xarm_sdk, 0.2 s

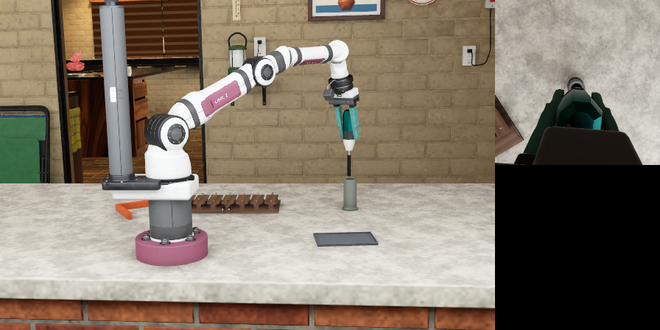R 443 -435 224, 22 -17 -96, -56 -83 1, 33. Camera -1460 -347 487, 98 11 -18, 11 -99 -2
arm.set_servo_cartesian([442.7, -435.0, 223.5, 179.4, -16.2, -34.1])
arm.set_gripper_position(355)

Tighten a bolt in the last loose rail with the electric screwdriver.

arm.set_servo_cartesian([443.9, -412.0, 235.3, 179.4, -16.2, -31.1])
arm.set_gripper_position(4)
